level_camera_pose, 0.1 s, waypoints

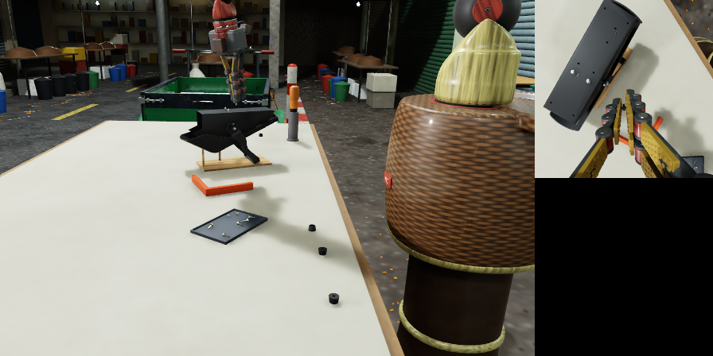R -86 168 1258, 13 98 14, 83 -3 -56, 6. Base. Camera 400, 0 31 95, 100 -1 0
R479542564513598514583497444006 B500500500

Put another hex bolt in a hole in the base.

R476542574507600507588498452000 B500501500
